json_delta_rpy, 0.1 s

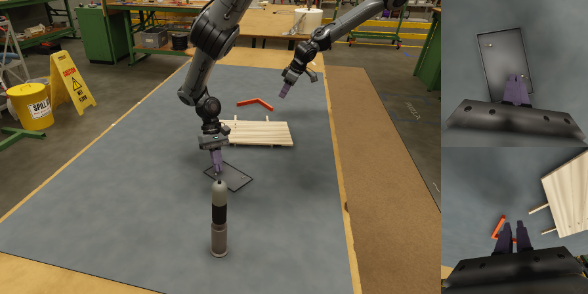R 308 -292 115, 33 9 -94, -26 97 0, 14. L 262 228 20, -37 20 -91, 46 89 1, 2. Base. Camera -255 855 626, 53 -65 -54, -78 -63 1

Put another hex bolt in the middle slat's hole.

{"left": {"position": {"x": 0.1, "y": 0.2, "z": 2.0}, "grip": 0.00}}
